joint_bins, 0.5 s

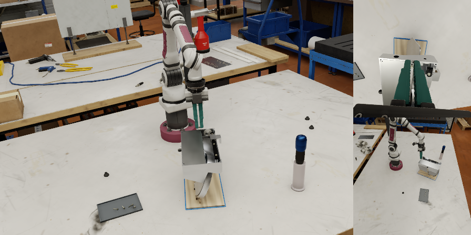R joints 3 5 122 -17 57 4, 314 -23 200, 7 -3 -100, 36 93 0, 6. Camera 1382 -471 818, -85 29 -45, 37 92 -10

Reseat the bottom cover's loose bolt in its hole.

128 130 129 129 125 129 0
